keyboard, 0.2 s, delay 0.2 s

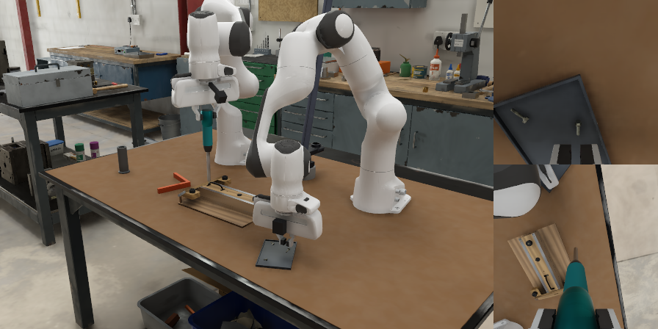R -120 322 1378, 1 100 -2, -86 0 -50, 34. L 102 649 1216, 0 100 0, 85 0 -52, 8. Camera 686, 0 33 95, 100 1 0

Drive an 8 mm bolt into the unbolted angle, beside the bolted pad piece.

R> x34 L> d1 f5 s1
